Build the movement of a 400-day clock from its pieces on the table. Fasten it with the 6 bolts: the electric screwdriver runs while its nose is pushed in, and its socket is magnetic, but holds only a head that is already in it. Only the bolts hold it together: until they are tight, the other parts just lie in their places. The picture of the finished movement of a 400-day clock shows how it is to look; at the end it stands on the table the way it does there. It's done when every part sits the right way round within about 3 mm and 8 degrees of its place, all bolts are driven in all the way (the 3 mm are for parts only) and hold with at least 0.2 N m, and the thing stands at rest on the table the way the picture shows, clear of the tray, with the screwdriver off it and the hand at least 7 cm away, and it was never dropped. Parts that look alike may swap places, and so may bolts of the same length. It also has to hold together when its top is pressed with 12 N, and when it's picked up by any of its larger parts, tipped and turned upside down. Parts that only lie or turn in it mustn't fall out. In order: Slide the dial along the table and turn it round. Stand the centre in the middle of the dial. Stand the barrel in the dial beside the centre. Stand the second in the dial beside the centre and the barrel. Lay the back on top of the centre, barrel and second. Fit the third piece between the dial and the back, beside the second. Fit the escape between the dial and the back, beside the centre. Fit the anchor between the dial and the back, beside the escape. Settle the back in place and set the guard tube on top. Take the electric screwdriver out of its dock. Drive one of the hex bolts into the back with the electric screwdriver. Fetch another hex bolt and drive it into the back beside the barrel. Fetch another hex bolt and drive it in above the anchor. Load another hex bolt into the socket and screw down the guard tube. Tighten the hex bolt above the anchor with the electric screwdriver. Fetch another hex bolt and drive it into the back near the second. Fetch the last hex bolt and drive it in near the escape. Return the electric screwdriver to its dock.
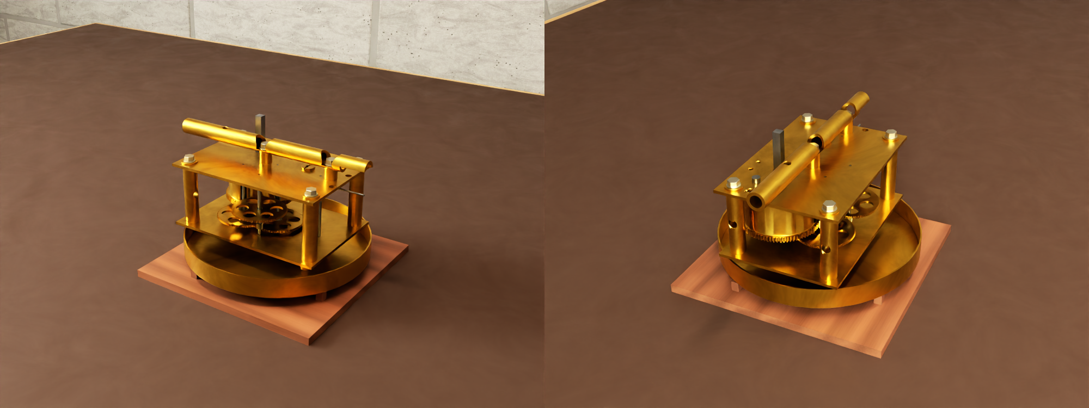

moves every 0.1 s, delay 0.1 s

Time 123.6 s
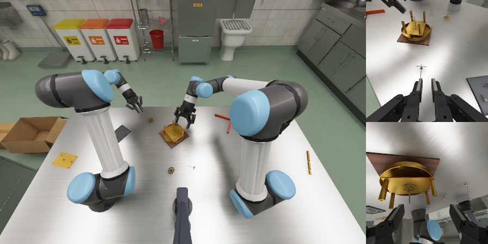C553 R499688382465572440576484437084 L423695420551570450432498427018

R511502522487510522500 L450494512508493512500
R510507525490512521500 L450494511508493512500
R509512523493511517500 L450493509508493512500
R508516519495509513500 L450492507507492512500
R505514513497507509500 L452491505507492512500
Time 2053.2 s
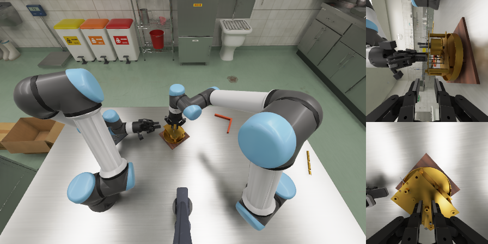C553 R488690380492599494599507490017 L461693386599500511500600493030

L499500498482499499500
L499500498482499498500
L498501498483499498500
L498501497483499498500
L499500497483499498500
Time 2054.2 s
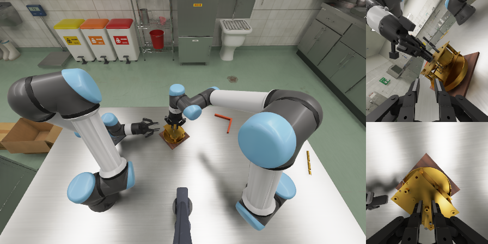C553 R488690380492599494599507490017 L460694384599502514508574434030

L499502499482499498500
L499502499483499498500
L499502499483499498500
L499502500483499498500
L500502500483499498500
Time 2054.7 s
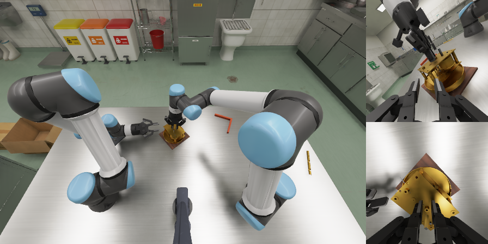C553 R488690380492599494599507490017 L459695384599503515512548413030

L499502499483499498500
L499502499482498497500
L499502499482498497500
L499502499483499498500
L498502499483499498500
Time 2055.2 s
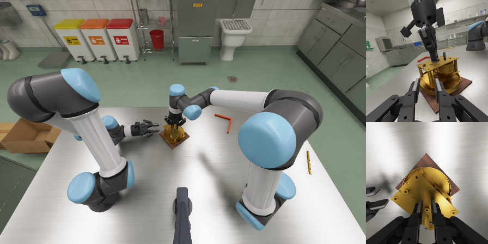C553 R488690380492599494599507490017 L459696383599503516516516403030

L499501499486499498500
hold
L500500500
L500500500500500500500
hold
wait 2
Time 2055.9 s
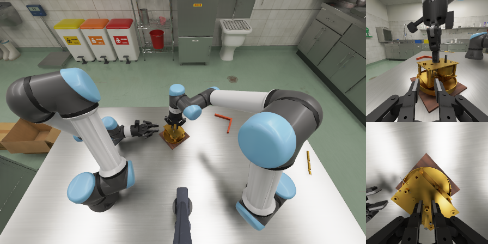C553 R488690380492599494599507490017 L458697383599503517517500401030

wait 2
L500500499500499500500
L503497496500493498500
L506495490501484496500
L506497485501477498500
L503503482500475501500
L501506483498479503500
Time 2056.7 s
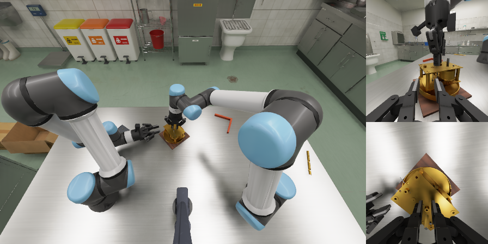C553 R488690380492599494599507490017 L460695380595500532532500405030

L500506489498487503500
L500502496
L500500499
hold
hold
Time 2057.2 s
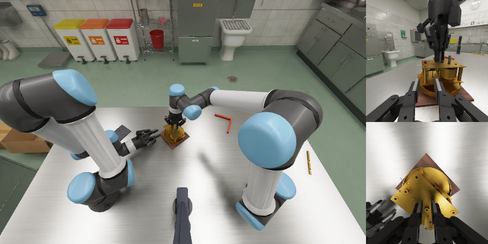C553 R488690380492599494599507490017 L460697374583504555555501417030

hold
hold
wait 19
L502502502500501500500
L505504505500503500500
L507505506499504501500
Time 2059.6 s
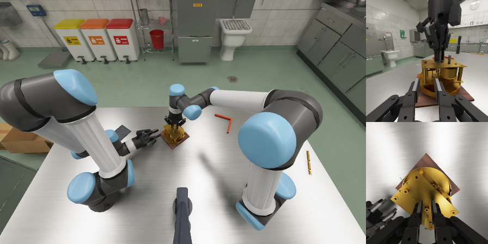C553 R488690380492599494599507490017 L461698374584504555555500416030

L507505507499504501500
L506505507499503501500
L506504506500503501500
L504503504500502500500
L501501502500501500500
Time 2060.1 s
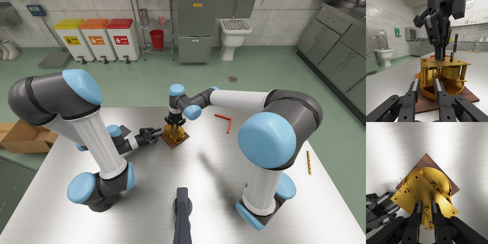C553 R488690380492599494599507490017 L464700378587506549549500413030

L500500500
hold
hold
hold
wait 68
L500500501
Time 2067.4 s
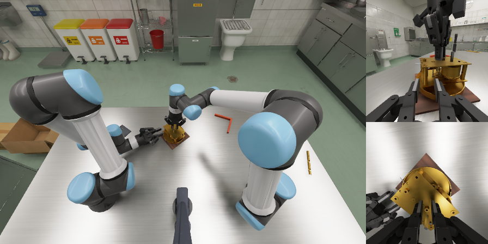C553 R488690380492599494599507490017 L465700378587506548548500412030

L503500503500501500500
L506500504500503500500
L507501505500503500500
L507501505500503500500
L507501505500503500500
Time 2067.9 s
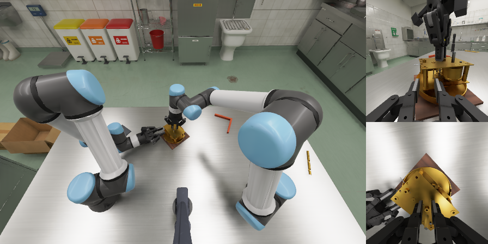C553 R488690380492599494599507490017 L467701380589506545545500411030

L507500505500503500500
L508500504500503500500
L507500504500503500500
L507501503
L507501504500502500500
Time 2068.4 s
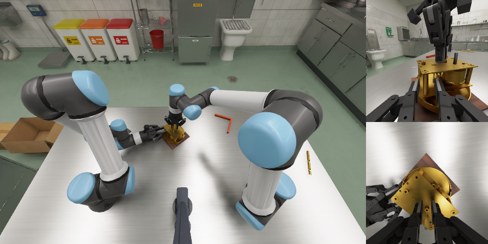C553 R488690380492599494599507490017 L471701383591506540540500408030

L507500504500502500500
L507500503
L505500503500501500500
L504500502
hold
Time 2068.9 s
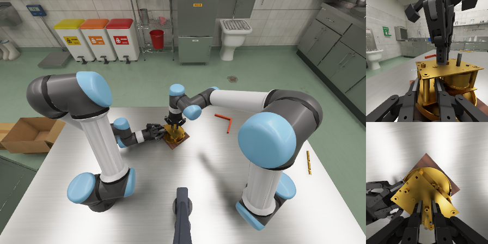C553 R488690380492599494599507490017 L474701385593506537538500407030

hold
hold
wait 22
L501501501
L501501501501500500500
hold
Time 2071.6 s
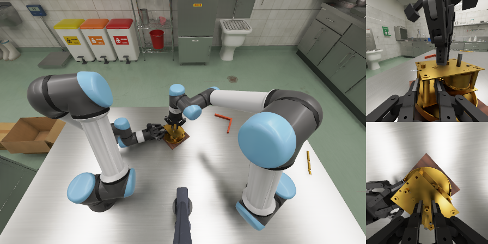C553 R488690380492599494599507490017 L475701385593506537537500407030

L501500500500500501500
L501499501500500501500
hold
L500500500
hold
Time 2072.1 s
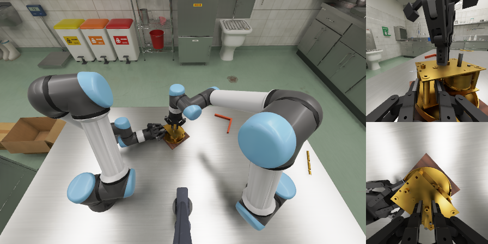C553 R488690380492599494599507490017 L475701385593506537537501407030

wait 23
L501500500500500499500
hold
L501500500499499499500
L501500500
hold
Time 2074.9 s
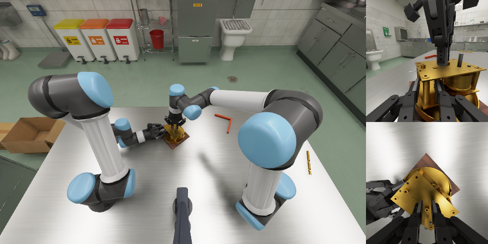C553 R488690380492599494599507490017 L476701385592505538538500407030

hold
hold
hold
hold
hold
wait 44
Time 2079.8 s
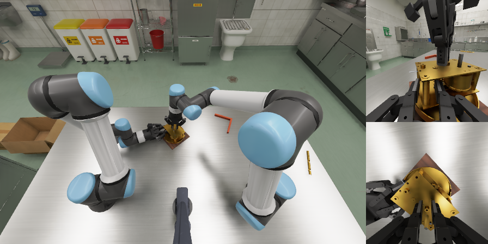C553 R488690380492599494599507490017 L476701385592505538538500408030

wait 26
L501500500
L501499500501501501500
L502499501
hold
hold
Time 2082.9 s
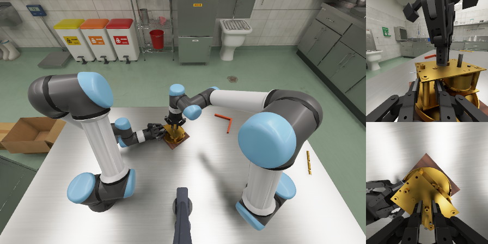C553 R488690380492599494599507490017 L476701385593506537537501407030

hold
L500500500
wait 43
L500500500500500501500
L500501500
L501501500499499501500
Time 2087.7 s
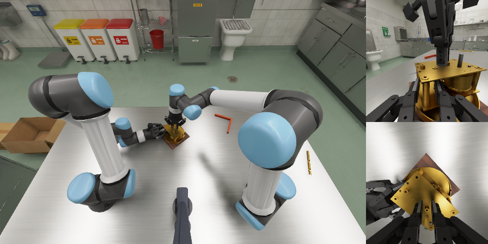C553 R488690380492599494599507490017 L476701385593506537537501407030

hold
hold
hold
L500500500
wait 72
L500500500500500499500
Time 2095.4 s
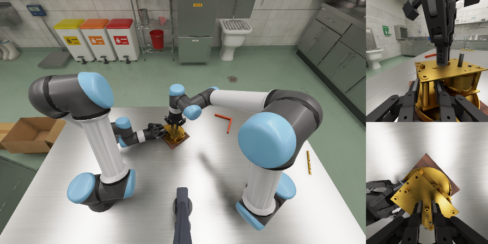C553 R488690380492599494599507490017 L476701385592507538538501408030

hold
L501500501499501498500
hold
hold
hold
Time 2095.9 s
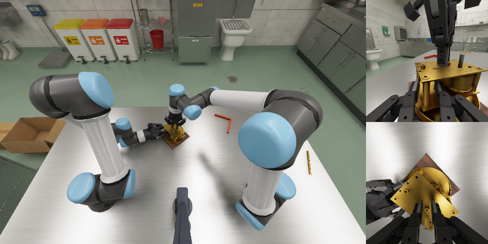C553 R488690380492599494599507490017 L476701385593505537537499407030

hold
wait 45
L500499500501499501500
L500499500502499502500
hold
hold
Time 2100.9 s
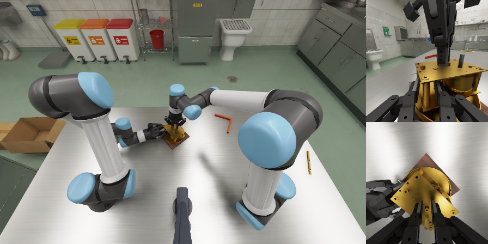C553 R488690380492599494599507490017 L476701385592506538538501408030

hold
hold
hold
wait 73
L500500501500500499500
L501500501500501499500
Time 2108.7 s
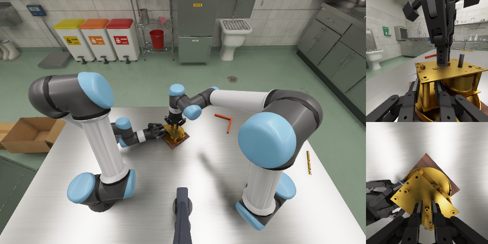C553 R488690380492599494599507490017 L476701385592506538538501408030

L501501501500501499500
L501501500500501499500
hold
L500500500
hold
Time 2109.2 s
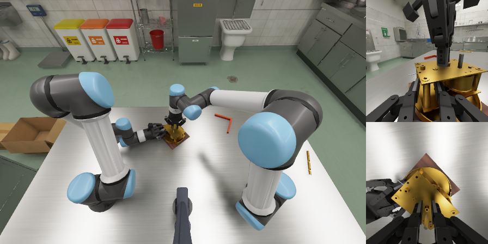C553 R488690380492599494599507490017 L477701385593505537537501407030

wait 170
L497500499
L493500498
L490500496500499500500
L489500494499497500500
L488499492499496500500
